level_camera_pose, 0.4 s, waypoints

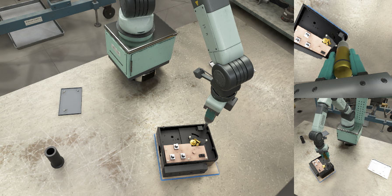R 266 591 406, 13 98 15, 59 -20 78, 33. Camera 829, 6 80 60, 100 -8 0
R567648352513598515559480578033

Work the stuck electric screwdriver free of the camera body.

R566648351516597520558475577000
